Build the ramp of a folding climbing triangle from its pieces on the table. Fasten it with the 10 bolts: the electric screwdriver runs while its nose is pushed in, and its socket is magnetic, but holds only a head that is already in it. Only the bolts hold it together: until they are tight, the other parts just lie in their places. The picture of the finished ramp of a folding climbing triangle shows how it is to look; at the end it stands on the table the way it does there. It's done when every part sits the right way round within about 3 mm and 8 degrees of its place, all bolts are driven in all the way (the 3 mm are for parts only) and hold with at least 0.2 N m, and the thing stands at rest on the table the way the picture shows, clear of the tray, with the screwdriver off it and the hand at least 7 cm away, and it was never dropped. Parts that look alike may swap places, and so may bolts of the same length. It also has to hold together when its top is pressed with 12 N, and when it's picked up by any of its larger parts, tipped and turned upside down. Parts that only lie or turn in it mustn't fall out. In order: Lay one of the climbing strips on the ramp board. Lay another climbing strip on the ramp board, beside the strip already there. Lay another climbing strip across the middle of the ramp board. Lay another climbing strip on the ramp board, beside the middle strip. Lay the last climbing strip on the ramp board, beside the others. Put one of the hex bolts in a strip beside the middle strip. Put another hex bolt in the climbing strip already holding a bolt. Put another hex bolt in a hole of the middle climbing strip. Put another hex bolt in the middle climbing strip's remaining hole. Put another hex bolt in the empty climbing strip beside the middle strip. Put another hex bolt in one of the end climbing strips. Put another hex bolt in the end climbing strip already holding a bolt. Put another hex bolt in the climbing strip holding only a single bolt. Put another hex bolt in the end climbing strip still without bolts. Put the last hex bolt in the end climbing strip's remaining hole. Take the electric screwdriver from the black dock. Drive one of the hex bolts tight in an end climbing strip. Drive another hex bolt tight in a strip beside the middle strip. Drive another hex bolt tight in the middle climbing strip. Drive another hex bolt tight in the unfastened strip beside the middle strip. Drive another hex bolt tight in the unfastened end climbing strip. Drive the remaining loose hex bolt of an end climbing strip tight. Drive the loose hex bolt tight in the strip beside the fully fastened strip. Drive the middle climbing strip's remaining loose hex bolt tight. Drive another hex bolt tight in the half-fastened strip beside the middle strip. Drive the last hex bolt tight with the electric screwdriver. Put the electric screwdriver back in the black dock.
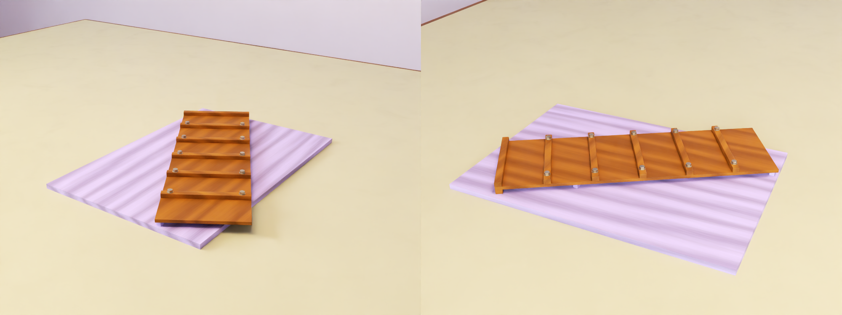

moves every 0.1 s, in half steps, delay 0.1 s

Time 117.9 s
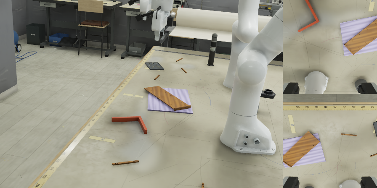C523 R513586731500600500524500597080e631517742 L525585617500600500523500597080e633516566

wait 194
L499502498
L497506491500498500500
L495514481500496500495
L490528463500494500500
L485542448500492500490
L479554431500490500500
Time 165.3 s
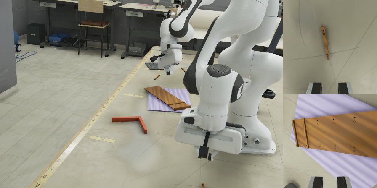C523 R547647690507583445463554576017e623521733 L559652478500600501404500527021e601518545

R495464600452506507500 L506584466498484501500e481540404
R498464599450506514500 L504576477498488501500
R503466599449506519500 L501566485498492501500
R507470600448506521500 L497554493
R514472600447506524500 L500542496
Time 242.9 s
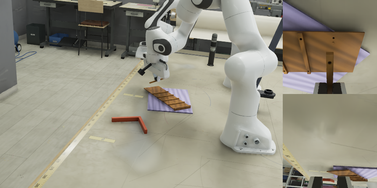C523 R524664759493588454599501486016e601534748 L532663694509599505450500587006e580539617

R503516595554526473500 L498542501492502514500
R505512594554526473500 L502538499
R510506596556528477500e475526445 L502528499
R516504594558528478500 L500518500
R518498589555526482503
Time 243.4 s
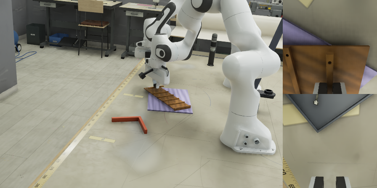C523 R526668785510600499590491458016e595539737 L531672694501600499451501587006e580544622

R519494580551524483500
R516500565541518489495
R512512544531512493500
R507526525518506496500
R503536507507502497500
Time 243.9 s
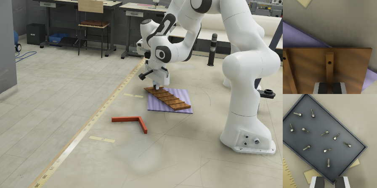C523 R530669802523592531581499441014e589549727 L531672694501600499451501587006e580544623

R503532503
R502522499
R499510498
hold
hold
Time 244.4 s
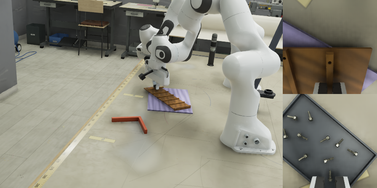C523 R530675803524591532580500440014e587552727 L531672694501600499451501587006e580544623

hold
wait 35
L500502500
R500504500 L499504498501500502500
R501508502 L499506498
R501510502500498500500
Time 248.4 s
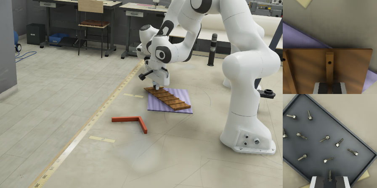C523 R531675803524592532580500441014e586553727 L531673694500600500451500587006e580544623

R501510502 L500504500
R500510500
R502508499 L500504500
R499506498 L500504500
hold
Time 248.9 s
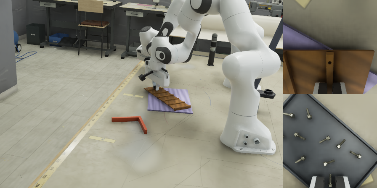C523 R531677803524592532581500441014e585554728 L531674694500600500451500587006e580545623

R500502500 L500504500
R502502499502500499486
hold
R500502500500500500500
hold
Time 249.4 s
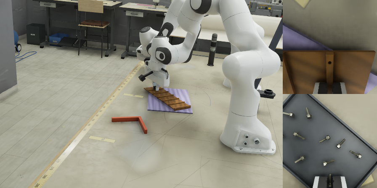C523 R531678803524591533581500441006e585554727 L531674694500600500451500587006e580545623

R500502500
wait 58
L499502498
L499500498500500500514
L499500498500500500510
hold
hold
R500498500 L501496502
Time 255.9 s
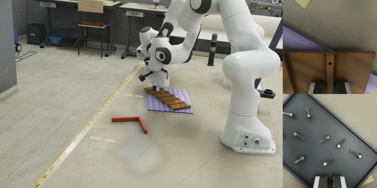C523 R531678803524591533581500441006e585554727 L531674694500600500451500587016e580545623

R500488500 L501486502
R499470498 L500470500
R498450494 L500452496
R498446484496498500500 L496446484
R502458465490494497500 L490454463
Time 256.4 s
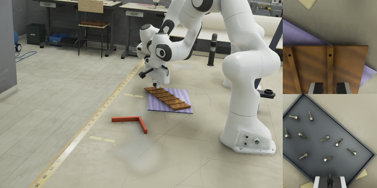C523 R530670802523592533581500441006e590548727 L531667693500600500451500587016e582539619

R505474445485490493500 L485468437
R505486421479486491500 L481474415
R507492405473484491500 L479474403
R509498392469482492500 L476474400
R507498388469480492500 L477474400
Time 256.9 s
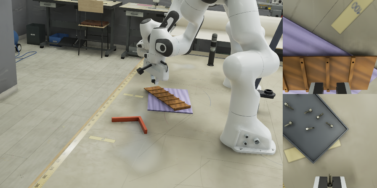C523 R532665783526595519587485453006e597539727 L527658674500600500451500587016e584529606

R509498388469480492500 L478474395
R508496390467482493500 L478472395
R506498391466482496500 L479474397
R506498391466482496500 L477474398
R508500390467482497500 L476474396
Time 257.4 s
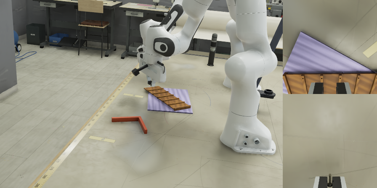C523 R534665753530595497592470476006e602534728 L521651647500600500451499587016e588521591

R508500390467482497500 L478474395
R512502389468482499500 L480476396
R512502389466482500500 L478476395
R509500388467482502500 L476476396
R507498388467484502500 L476474396
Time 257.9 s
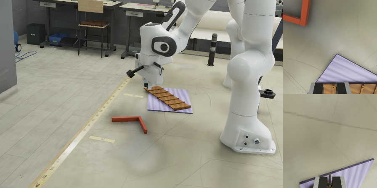C523 R537665724534591476594466502006e604533727 L515645619500600500451500587016e594517577

R506496391465484503500 L478474395
R504496392465484504500 L476472396498498501500
R504496390466484506500e492512484 L476474396
R504496390466484506500 L476472396
R506498391466486506500 L478474395
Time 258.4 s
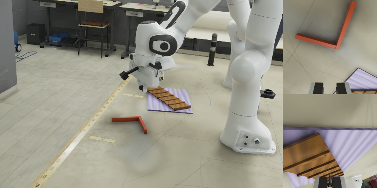C523 R539663695536582456593474527006e602535724 L509638591500600500451500587016e600515567

R509498392466486506500 L478474401
R511500391464486507500 L480478411
R509500398467488508500 L482480430
R508504407469490509500 L489488453
R503510422475494507500 L495492474
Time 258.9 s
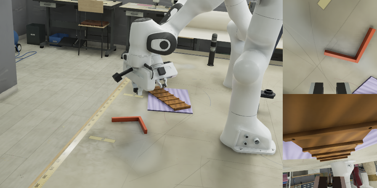C523 R541663667539569438589491545006e598540721 L504632569500600500451500587016e602515563

R502520444481496505500 L498498488
R500528466489498504500
R499534485494500502500
R499532496
R500524500
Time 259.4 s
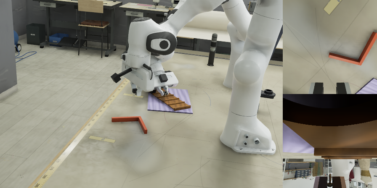C523 R542669656539562432587499549006e593546719 L504631566500600500451500587016e602515563

R499512498
R500506500
hold
hold
hold
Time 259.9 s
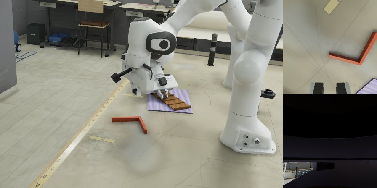C523 R542671656538562432587500549006e593547718 L504631566500600500451500587016e602515563

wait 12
R499500498
R499502498
hold
R500504500
hold
R500504500
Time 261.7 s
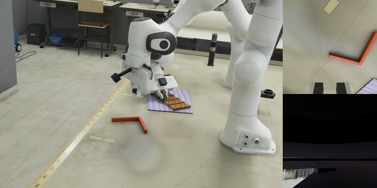C523 R542672656538562432587499549006e592548718 L504631566500600500451500587016e602515563

hold
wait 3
R500502500
hold
R500504500
hold
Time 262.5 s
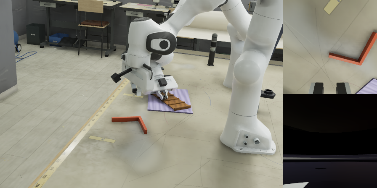C523 R542673656538562432587500549006e592548718 L504631566500600500451500587016e602515563

hold
hold
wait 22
R500500500500500500514
R500500500500500500507
hold
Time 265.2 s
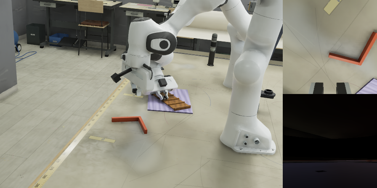C523 R542673656538562432587500549020e592548718 L504631566500600500451500587016e602515563

hold
hold
hold
hold
R500490500e507494495
R500478500
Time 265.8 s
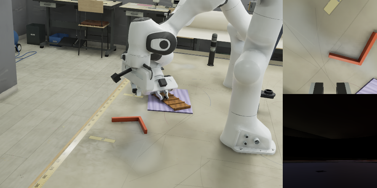C523 R542672656538562432587499549013e593548718 L504631566500600500451500587016e602515563

R498458505
R499448513501498502500
R498456529503496507500
R498476546505496513500
R492492571507494519500
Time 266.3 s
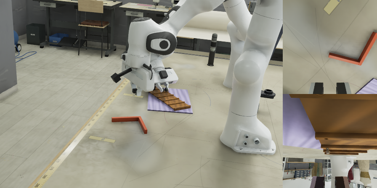C523 R541662661536565433587503550013e598540721 L504631566500600500451500587016e602515563

R489500590509492524500
R489506602510490528500
R494506605510488528500
R492506605512488527500
R489506607512488527500
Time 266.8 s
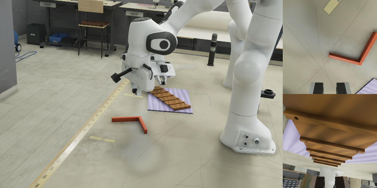C523 R539663688524578442579519559013e603533728 L504631566500600500451500587016e602515563

R489504607514488527500
R487502609514488527500
R487502607516486526500
R487504609516486526500e510490515
R487502609516486526500
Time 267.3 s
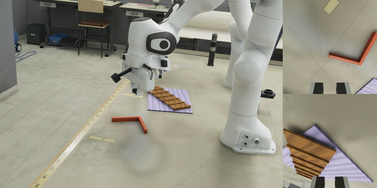C523 R536664716509589455564530571013e607529734 L504631566500600500451500587016e602515563

R487500609516488526500
R487498609518488525500
R489500609517486523500
R489502609517486523500
R491502608519486523500
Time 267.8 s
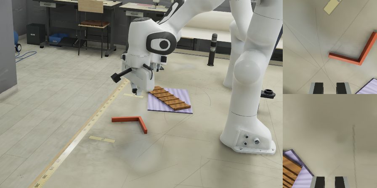C523 R532664745493594468547532582013e608528740 L504631566500600500451500587016e602515563

R492504605519486523500
R490504604519486523500
R490504604521488522500
R489502602520488520500
R489502602520486520500
